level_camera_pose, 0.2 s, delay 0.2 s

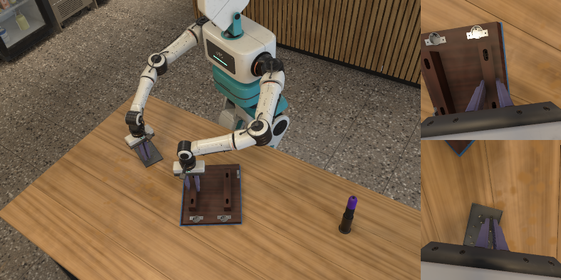R -461 1449 1248, 0 100 -1, -79 0 -61, 10. L -222 1436 1034, 0 100 0, -100 0 3, 29. Base. Camera 1479, -8 74 67, 99 10 0
R385862562500600499421500439010 L445859509500600500400500503029 B500500500

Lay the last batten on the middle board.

L445860508500600500400500503000
